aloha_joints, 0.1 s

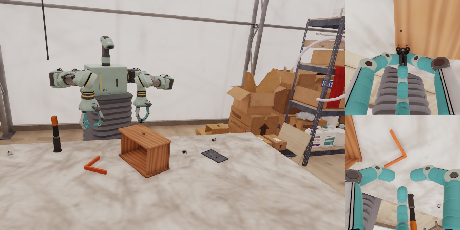R joints 100 31 -91 53 -128 122 -89, 633 -308 261, -1 0 -100, -36 -93 0, 28, tips 0 -22 133, 19 11 133, -19 11 133. L joints 90 16 -81 88 -133 123 -24, 517 36 212, 0 0 -100, 59 -81 0, 10, tips 0 15 145, 10 -6 144, -10 -6 144. Torso joints 336. Base. Camera 1739 -616 705, -77 56 -31, 57 82 6
[1.578, 0.280, -1.413, 1.541, -2.316, 2.146, -0.423, 0.07, 0.000, 0.015, 0.145, 0.010, -0.006, 0.144, -0.010, -0.006, 0.144, 1.748, 0.549, -1.590, 0.926, -2.228, 2.129, -1.552, 0.20, 0.000, -0.022, 0.133, 0.019, 0.011, 0.133, -0.019, 0.011, 0.133, 0.336, 0.000, 0.000, 0.000]

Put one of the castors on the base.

[1.553, 0.283, -1.417, 1.550, -2.328, 2.129, -0.402, 0.00, 0.000, 0.011, 0.144, 0.006, -0.001, 0.142, -0.009, -0.005, 0.144, 1.748, 0.549, -1.590, 0.925, -2.228, 2.130, -1.553, 0.20, 0.000, -0.022, 0.133, 0.019, 0.011, 0.132, -0.019, 0.012, 0.133, 0.336, 0.000, 0.000, 0.000]
